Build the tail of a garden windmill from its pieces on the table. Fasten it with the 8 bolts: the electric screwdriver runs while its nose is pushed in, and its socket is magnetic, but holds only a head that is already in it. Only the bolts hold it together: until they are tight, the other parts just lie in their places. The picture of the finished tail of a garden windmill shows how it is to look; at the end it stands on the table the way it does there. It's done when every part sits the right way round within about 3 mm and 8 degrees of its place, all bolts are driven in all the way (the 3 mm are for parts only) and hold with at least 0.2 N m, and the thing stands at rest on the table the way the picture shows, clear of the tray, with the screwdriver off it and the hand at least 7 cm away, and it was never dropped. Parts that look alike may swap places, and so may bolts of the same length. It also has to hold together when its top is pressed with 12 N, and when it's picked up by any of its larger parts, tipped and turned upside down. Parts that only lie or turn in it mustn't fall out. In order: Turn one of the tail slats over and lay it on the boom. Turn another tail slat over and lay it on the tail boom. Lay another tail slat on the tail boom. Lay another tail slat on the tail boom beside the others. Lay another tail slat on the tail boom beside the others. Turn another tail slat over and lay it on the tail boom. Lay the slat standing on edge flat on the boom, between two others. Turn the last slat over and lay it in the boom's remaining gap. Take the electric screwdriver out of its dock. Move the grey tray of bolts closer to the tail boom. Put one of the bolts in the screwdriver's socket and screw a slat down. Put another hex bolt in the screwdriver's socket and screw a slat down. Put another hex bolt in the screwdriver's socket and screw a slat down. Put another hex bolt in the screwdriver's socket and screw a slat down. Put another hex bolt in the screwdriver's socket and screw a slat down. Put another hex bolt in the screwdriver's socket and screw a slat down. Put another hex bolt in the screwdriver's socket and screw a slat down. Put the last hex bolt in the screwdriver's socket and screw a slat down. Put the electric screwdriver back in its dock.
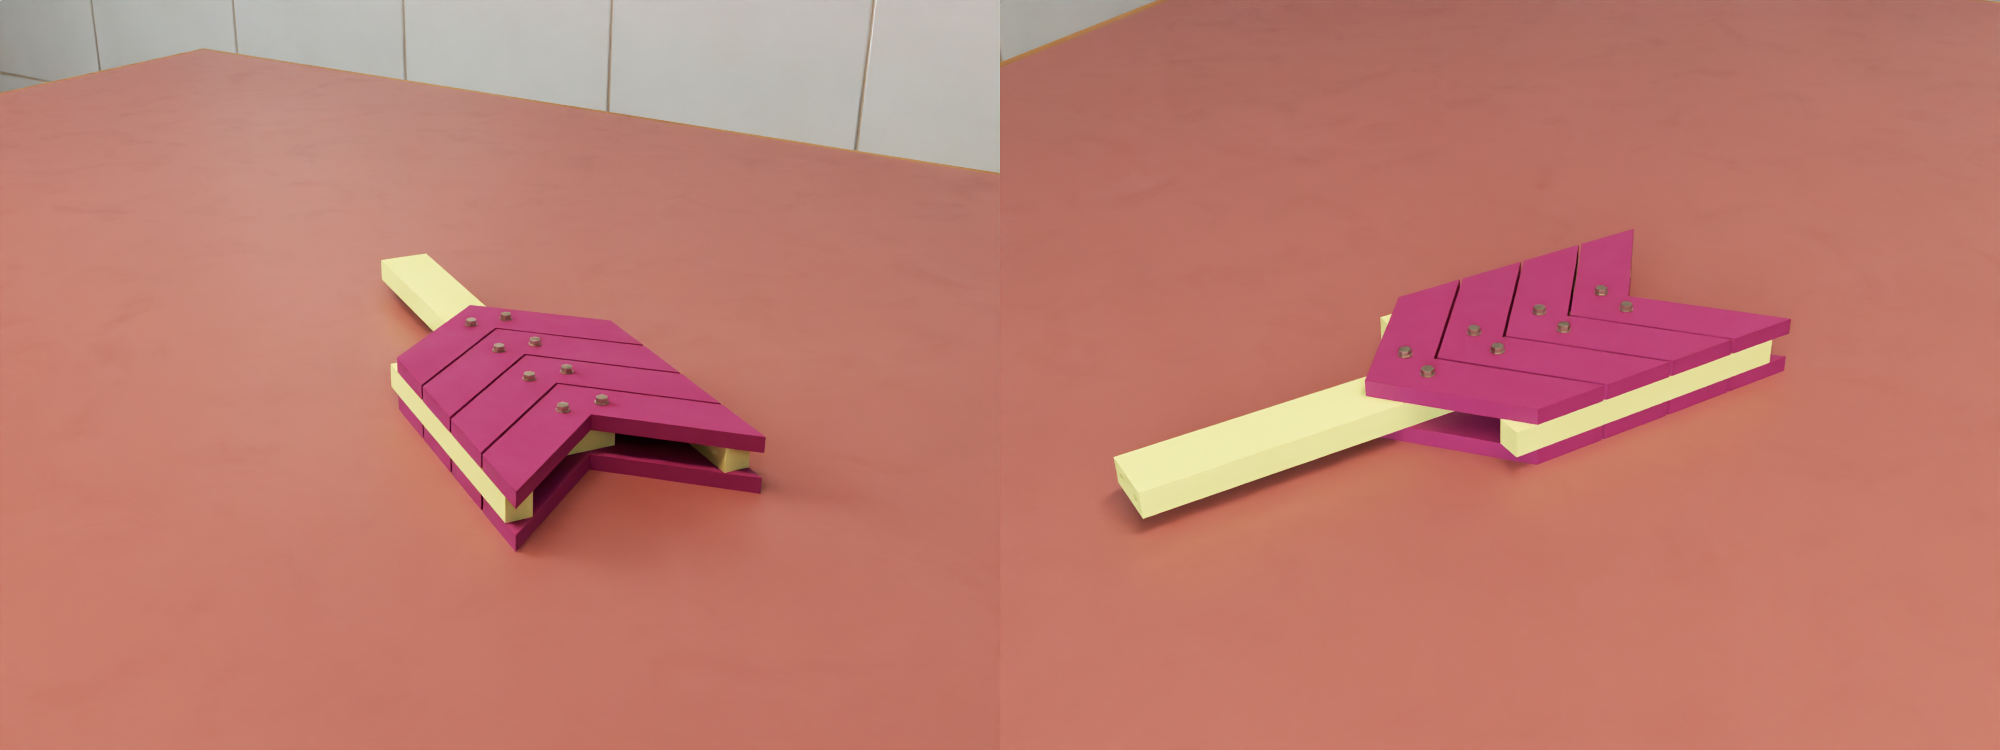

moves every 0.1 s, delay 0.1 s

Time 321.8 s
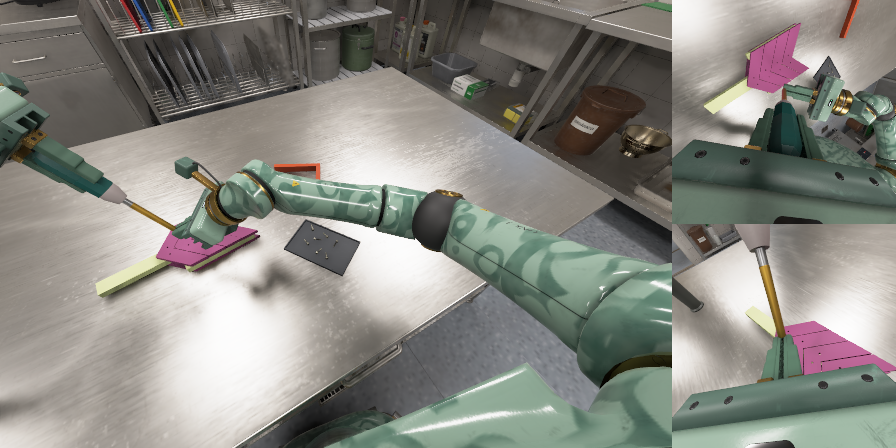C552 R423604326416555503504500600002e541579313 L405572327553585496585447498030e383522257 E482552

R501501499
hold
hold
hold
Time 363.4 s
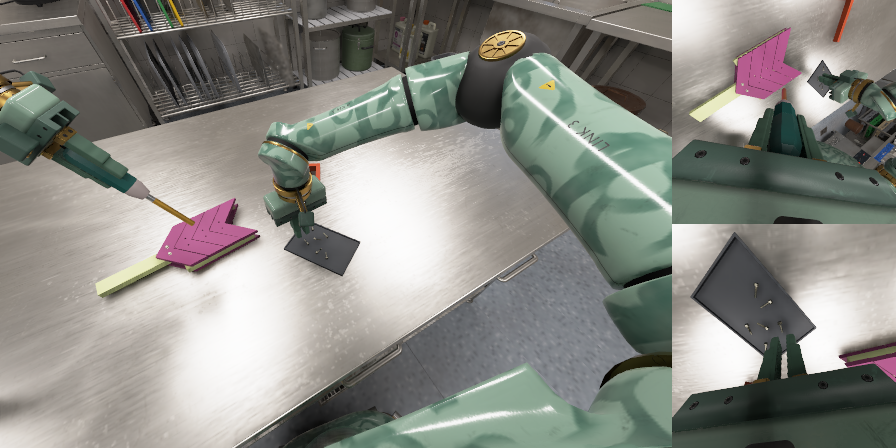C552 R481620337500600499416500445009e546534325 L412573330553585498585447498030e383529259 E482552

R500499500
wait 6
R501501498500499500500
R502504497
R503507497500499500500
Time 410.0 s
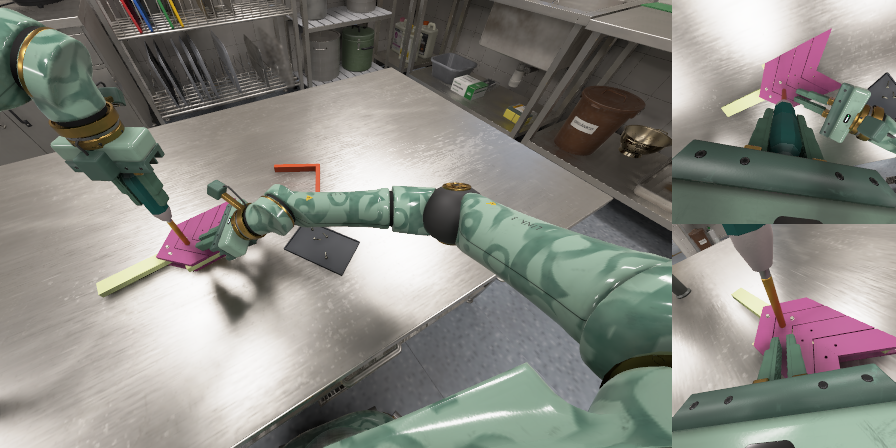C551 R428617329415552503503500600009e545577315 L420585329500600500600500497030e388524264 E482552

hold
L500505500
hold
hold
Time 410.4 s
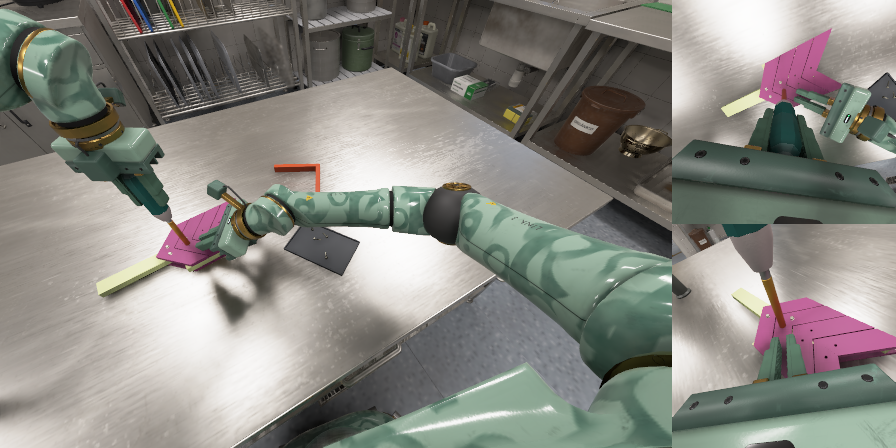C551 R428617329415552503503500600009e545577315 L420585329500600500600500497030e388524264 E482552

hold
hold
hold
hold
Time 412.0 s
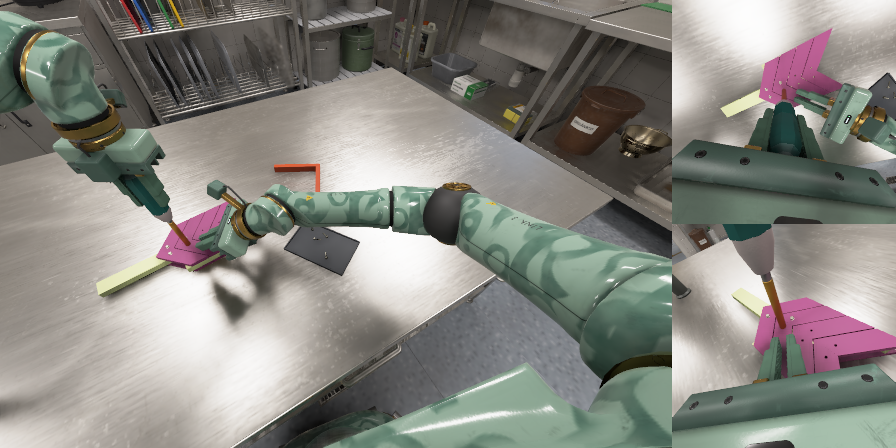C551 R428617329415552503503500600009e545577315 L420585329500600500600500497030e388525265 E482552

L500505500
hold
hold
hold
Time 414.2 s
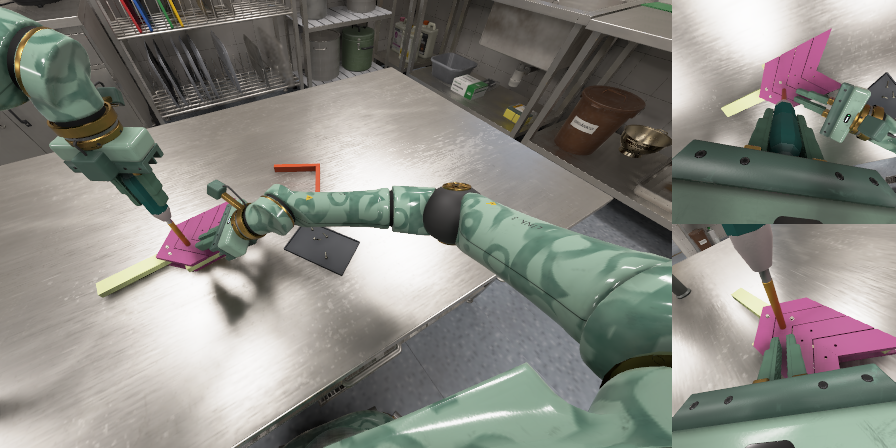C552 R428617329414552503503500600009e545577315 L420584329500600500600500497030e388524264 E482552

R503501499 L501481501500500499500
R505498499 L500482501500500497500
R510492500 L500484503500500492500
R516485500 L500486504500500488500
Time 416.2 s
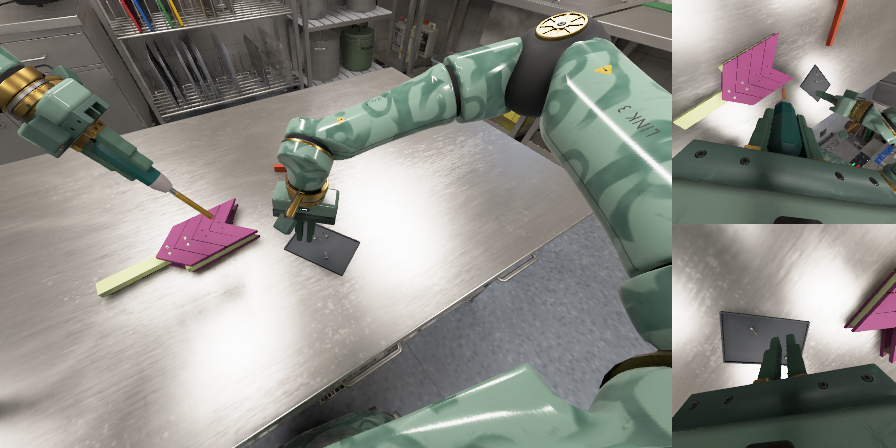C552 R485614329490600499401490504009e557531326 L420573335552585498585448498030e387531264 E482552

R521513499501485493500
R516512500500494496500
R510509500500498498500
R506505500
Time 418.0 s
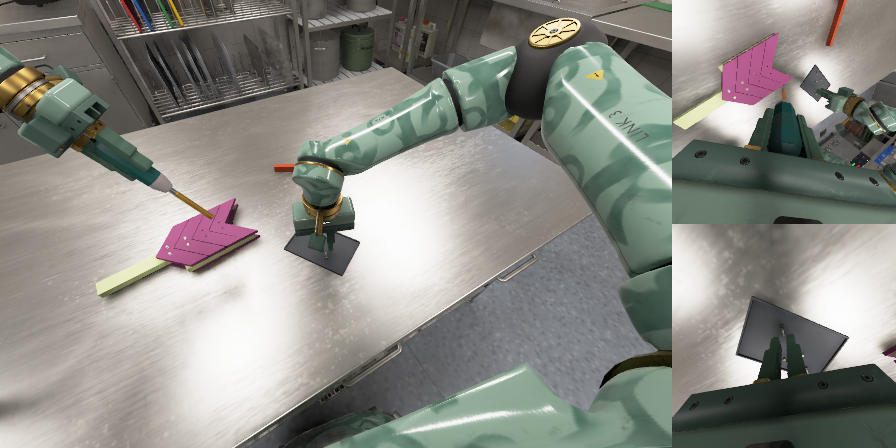C552 R495622328500600499401500485009e558532326 L420573335552585498585448498030e387531264 E482552

R499506499 L500498499
R500504499
R501502499
hold
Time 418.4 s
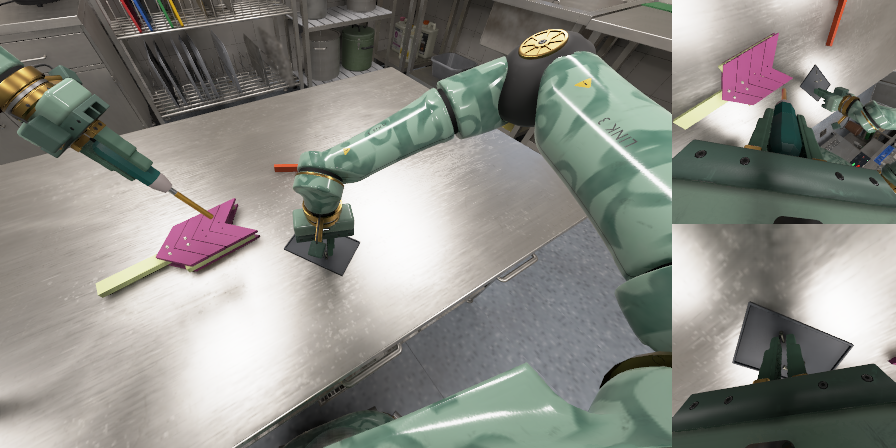C552 R494625327500600499401500485009e557534326 L420573335552585498585448498030e387531263 E482552

R500500500
R500500499500500500491
hold
hold
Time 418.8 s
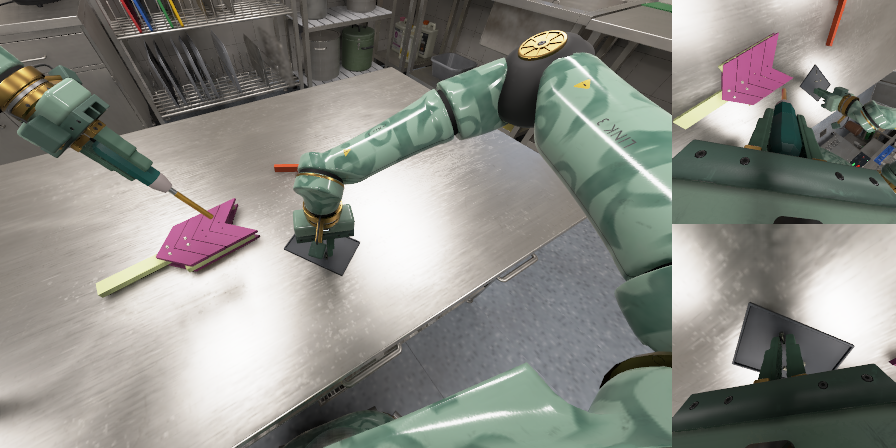C552 R494626327500600499401500485001e557534326 L420573335552585498585448498030e387531264 E482552

hold
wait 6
R500498500
R500494499
R499489499500501501500
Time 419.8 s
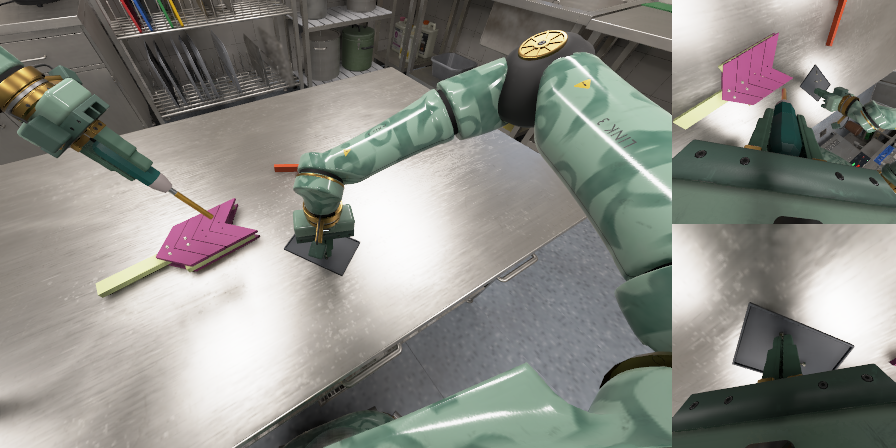C552 R494626327500600499401500485002e557534326 L420573335552585498585448498030e387531263 E482552

R497485500500504502500
R492480501500512504500
R485477502499521507500
R477479502497529511500
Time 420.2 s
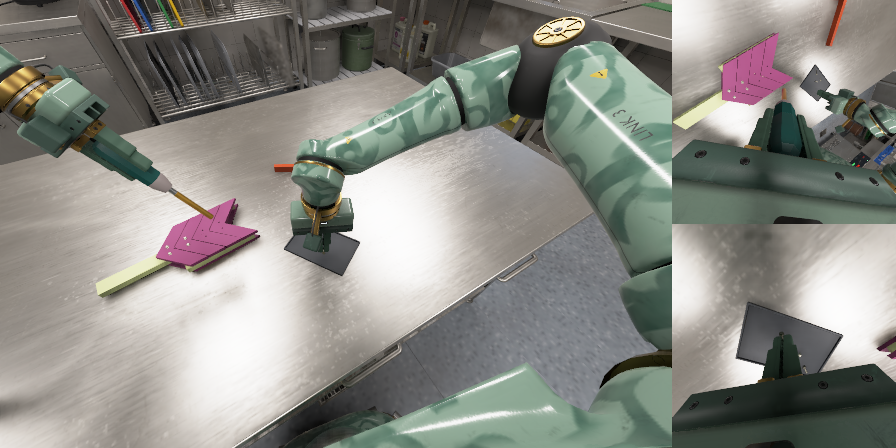C552 R492619327497600499400497494002e559531326 L420573335552585498585448498030e387531263 E482552

R470481504495536514500
R468484505493539516500
R470488504492537516500
R470491504490535518500
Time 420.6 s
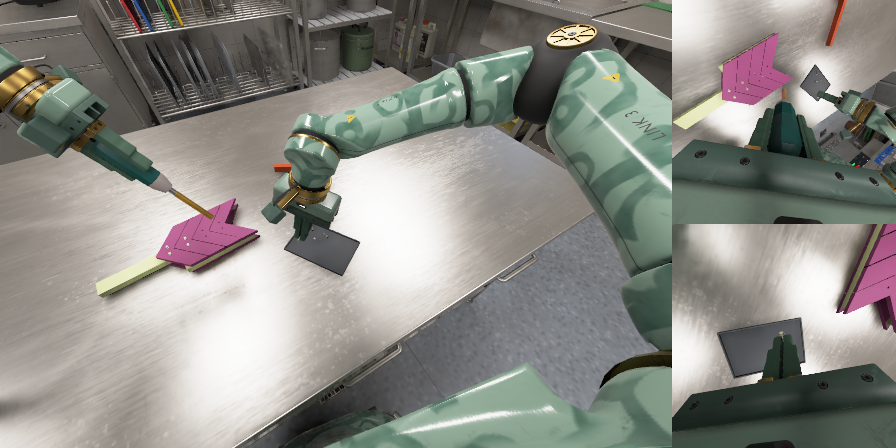C552 R480611329477597499413480545002e562534326 L420573335552585498585448498030e387531263 E482552

R469494504487535521500
R469495504485533522500
R470495504484529522500
R468494504483525523500
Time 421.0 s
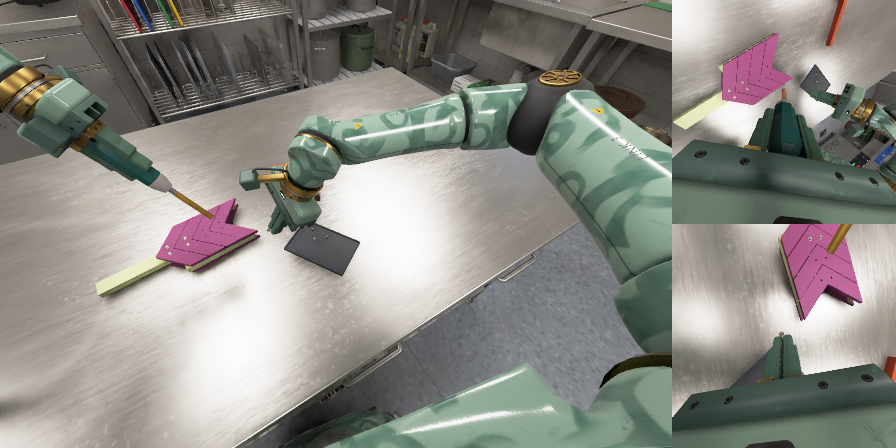C552 R467608331450586500456474586002e565545326 L420573335552585498585448498030e387531263 E482552

R465492505482523525500
R464493505483519523500e496535492
R467496504487513519500
R473501502492508513500
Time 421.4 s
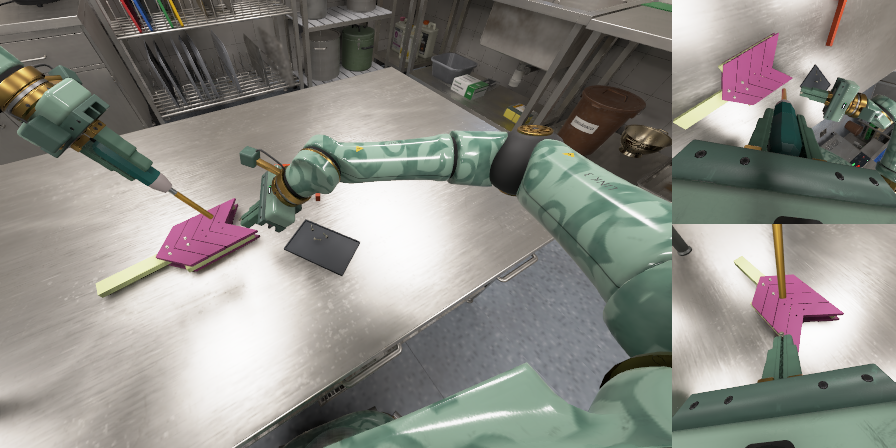C552 R452605334424565502495492600002e565560323 L420573335552585498585448498030e386531263 E482552

R479505501496504508500
R485507500
R491506500
R495504499
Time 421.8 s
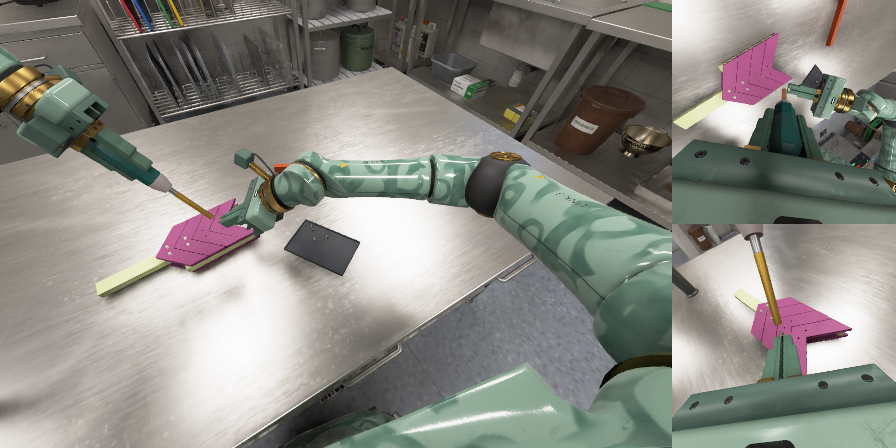C552 R442607335416554503503500600002e559568321 L420573335552585498585448498030e387531263 E482552

hold
hold
hold
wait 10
R500499499500500500508
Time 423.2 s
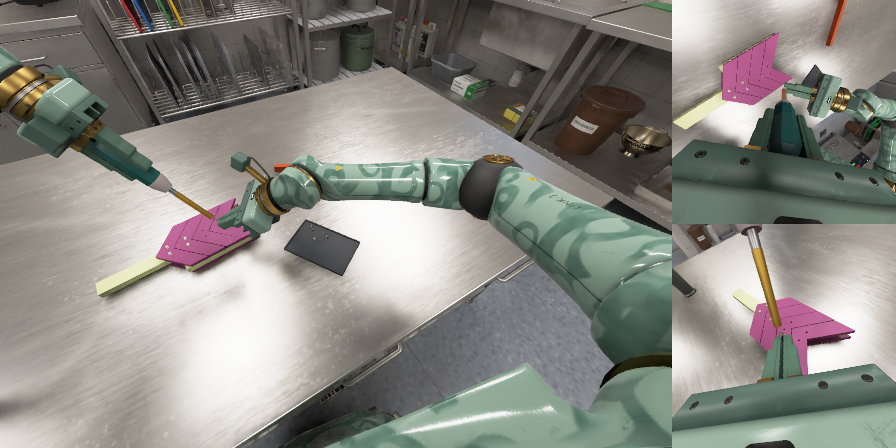C552 R441608335416554503503500600002e558569320 L420573335552585498585448498030e387531263 E482552

R498498498
R497497497
R497496498
R497495499
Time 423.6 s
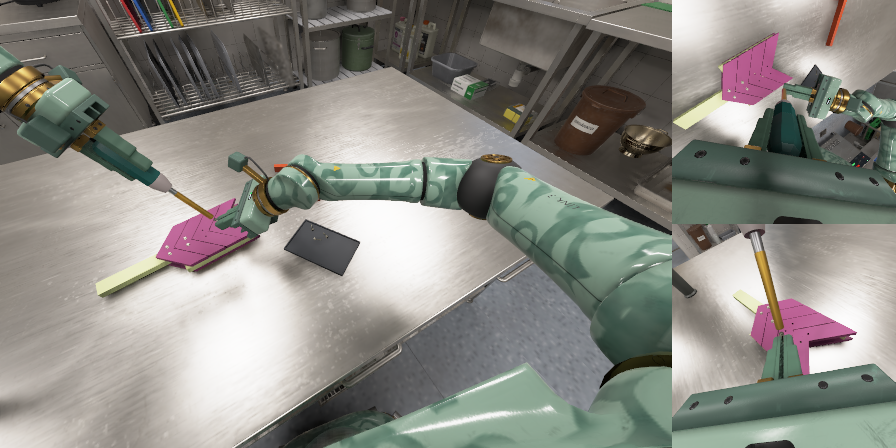C552 R440607334416554503503500600002e557569320 L420573335552585498585448498030e387531263 E482552

R498495499500500500508
R498495499
R497494499
R497494499
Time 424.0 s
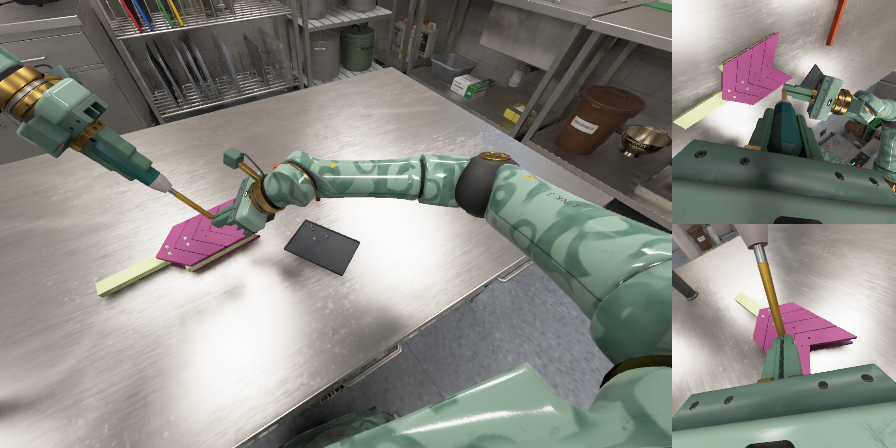C552 R438605334416555503503500600002e556568321 L420573335552585498585448498030e387531264 E482552

R496493500
R497494500500500501500
L502500499500500499500
R499497499 L502501499
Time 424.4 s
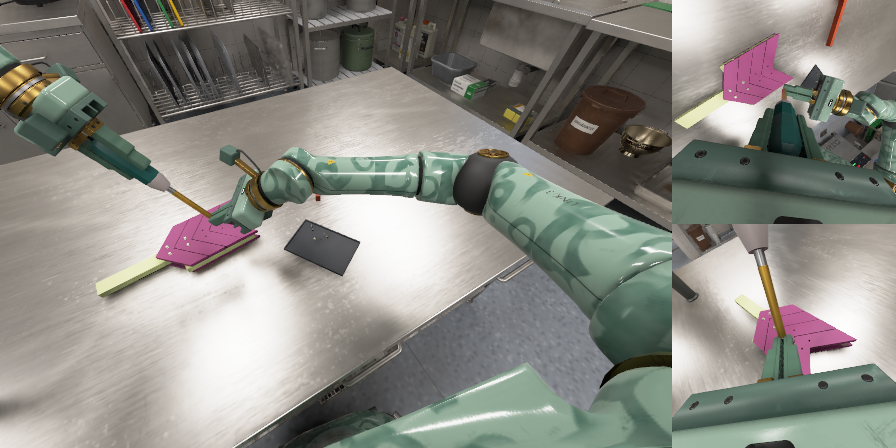C552 R438604334417555503504501600002e555567321 L419572335552585498585448498030e387530263 E482552

R500499499
R501501499
R502501499
R502501499
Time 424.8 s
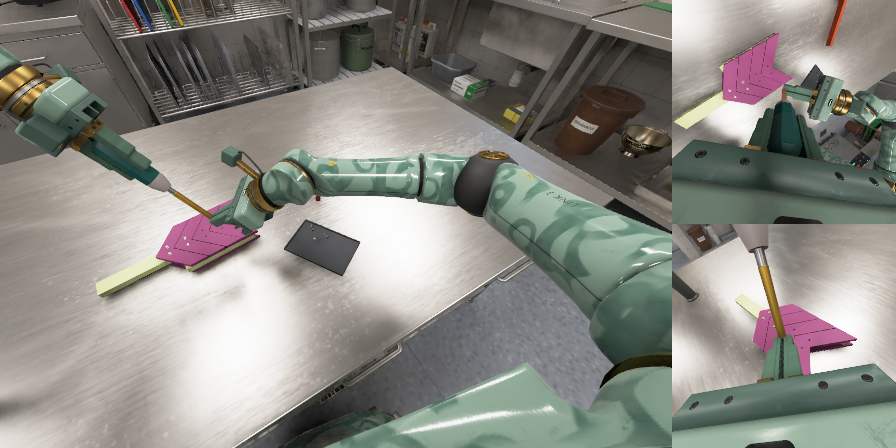C552 R438605334416554503503500600002e555567321 L420573335552585498585448498030e387530264 E482552

hold
R501500499
hold
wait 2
R501500499500500500514
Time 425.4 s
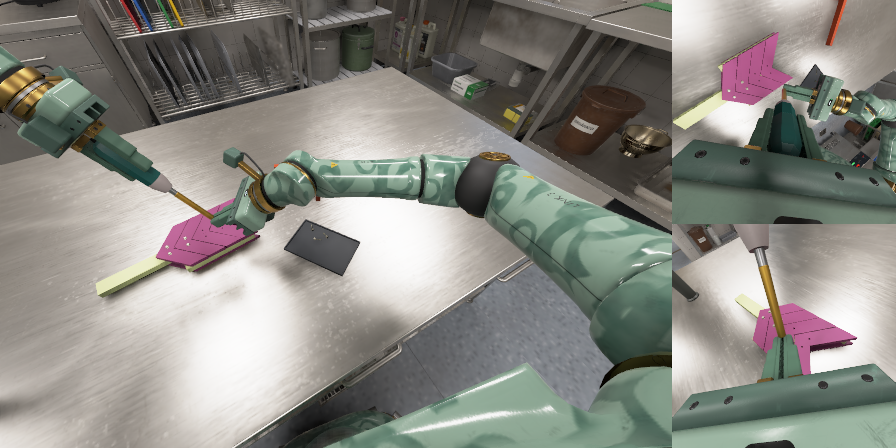C552 R438605334416554503503500600002e556568321 L420573335552585498585448498030e387531264 E482552

R501500499500500500507
hold
hold
hold
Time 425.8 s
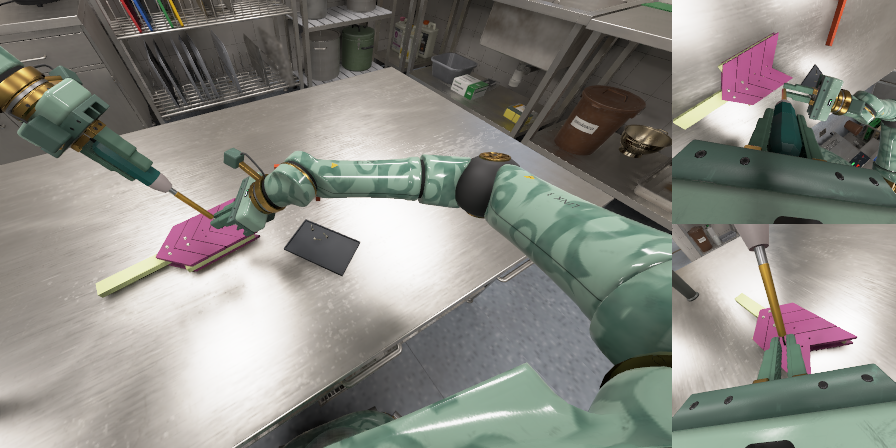C552 R439605334416554503503500600009e556568321 L420573335552585498585448498030e387531264 E482552

R500500500
R501500500
R504500500
R507499500 L501498500500500502500
R505501501 L502499501500500506500
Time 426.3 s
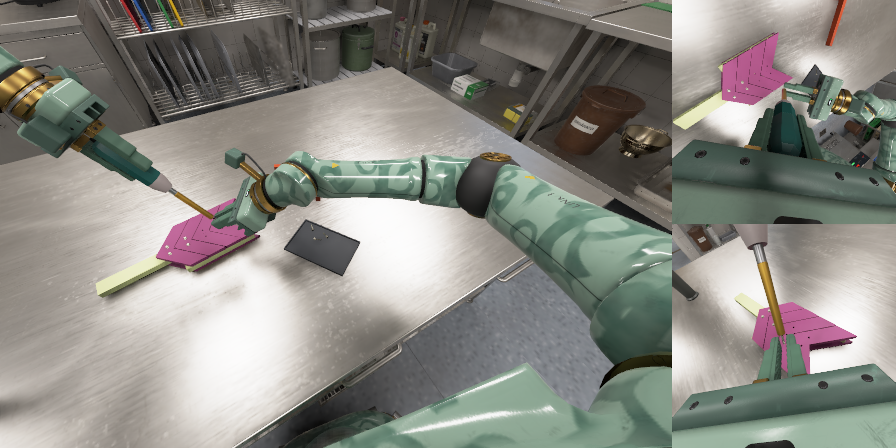C552 R439606334416554503503500600009e557568321 L420573335552585498585448498030e387531264 E482552

R499506504500500501500 L504500502501500511500
R492512506 L505499503501500515500
R486515507500500501500 L506498504501500518500
R485517507 L507498504500500520500
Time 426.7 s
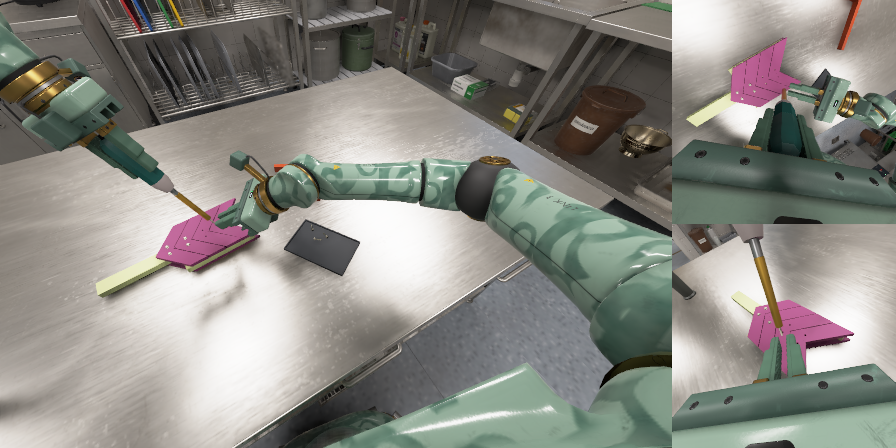C552 R439609336415553503503501600009e556570320 L421573336538592499592462497030e389527265 E482552

R487517504 L506498505500500520500
R491514501 L506501504501500518500
R495510500 L505503502501500514500
R497507500 L503505501500500509500
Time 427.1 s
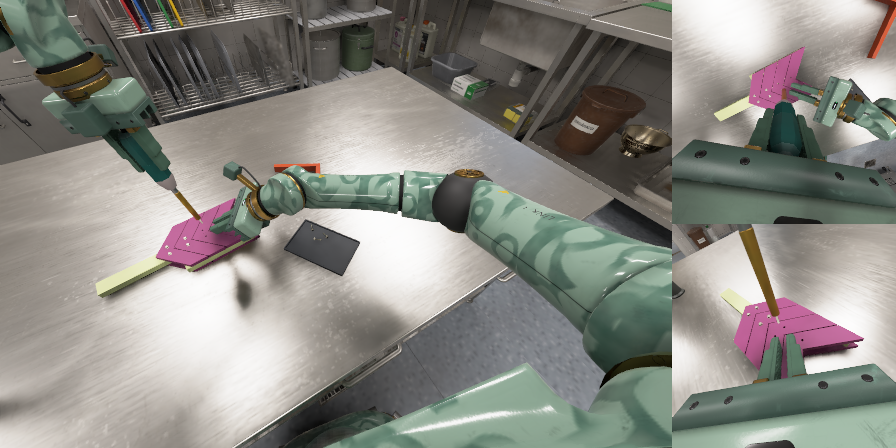C552 R433616338415553502503501600009e548573317 L423574338509600500600491497030e395521269 E482552

R500505500 L502508500500500504500
L501509500
L500506500
R501505500500500499500 L500502500
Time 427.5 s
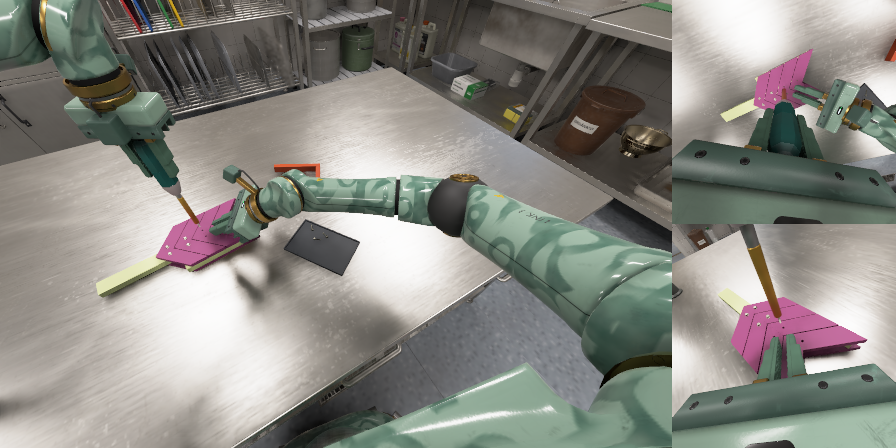C552 R432617339415552503503500600009e547575317 L424578339500600500600500497030e398521272 E482552

L500500500
hold
hold
hold
R501505499
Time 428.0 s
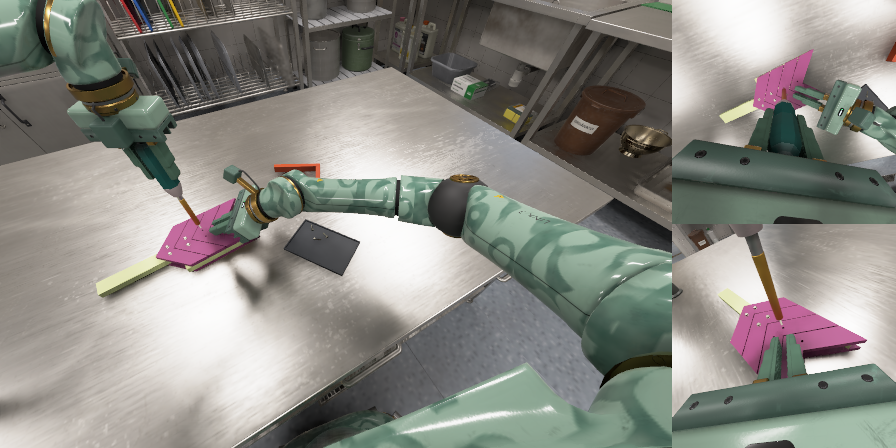C552 R432617339414551503503500600009e547575317 L424579339500600500600500497030e398521272 E482552

hold
hold
hold
hold
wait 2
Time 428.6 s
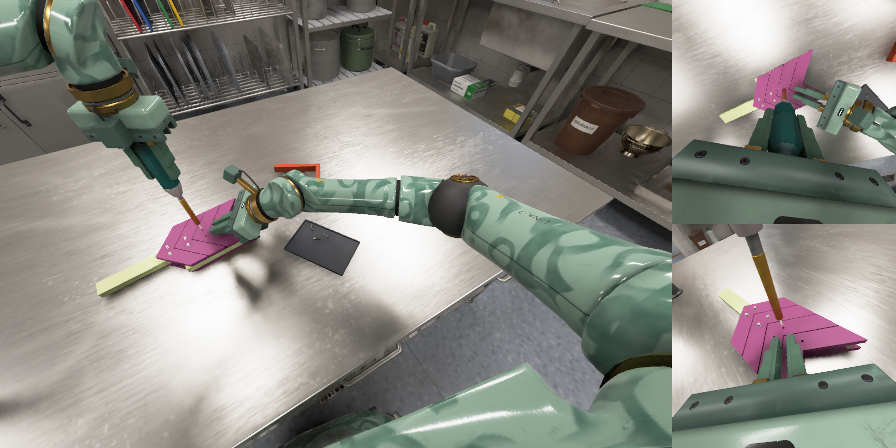C552 R432617339414551503503500600009e547575317 L424579339500600500600500497030e398521272 E482552

hold
hold
L500501500
L501503500
L501503500
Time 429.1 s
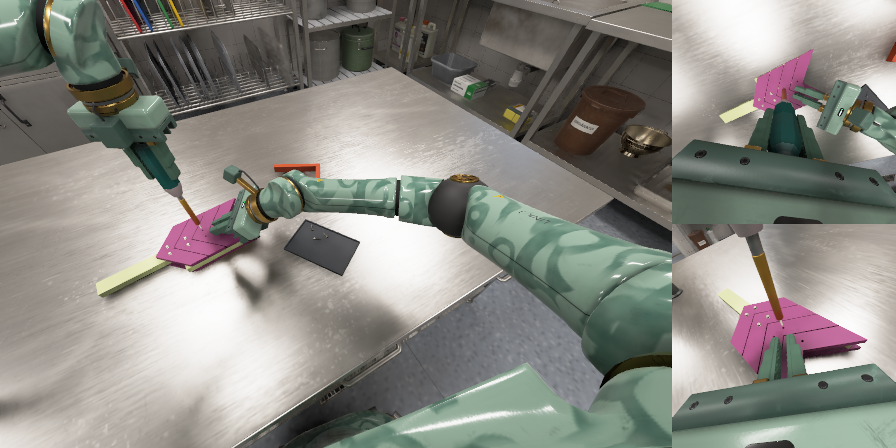C552 R432617339414551503503500600009e547575317 L424579339500600500600500497030e398522272 E482552

L500503500
L500503500
L500502500
L500501500
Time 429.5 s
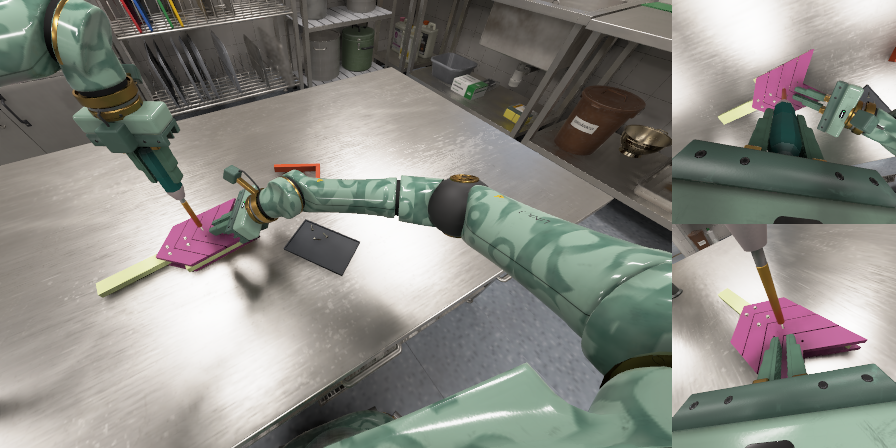C552 R432617339414551503503500600009e547575317 L425581339500600500600500497030e397523272 E482552

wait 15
L500500500
L500498500
hold
L499497500
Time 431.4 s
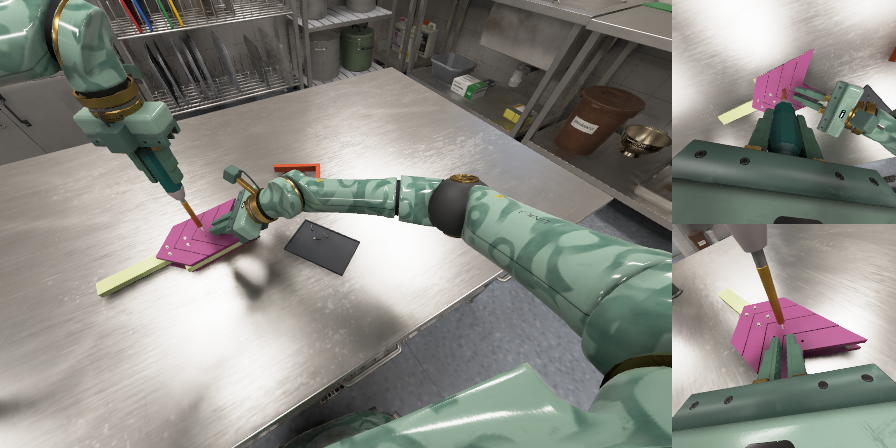C552 R432617339414551503503500600009e547575317 L425581339500600500600500497030e397523272 E482552

L499498500
L499500500
L500502500
L500501500
